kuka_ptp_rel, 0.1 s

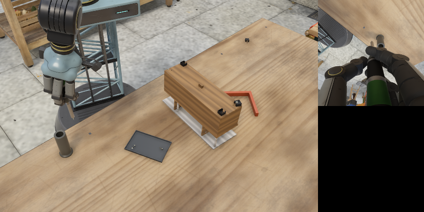R joints -18 34 -41 102 12 58 6, 646 -184 1030, -18 -15 -97, 84 -54 -7, 25, tips 0 -18 176, 30 -4 174, 0 30 179, -30 -4 173. Torso joints 504. Base. Camera 1376 -184 1638, -65 28 -71, 39 92 0

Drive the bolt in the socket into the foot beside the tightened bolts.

PTP_REL {A1 -2.10, A2 -1.05, A3 -0.05, A4 1.00, A5 -0.38, A6 -0.15, A7 2.06}
GRIP(10.4)
SET_ring({ring_x 0.0, ring_y 1.1, ring_z 1.1})
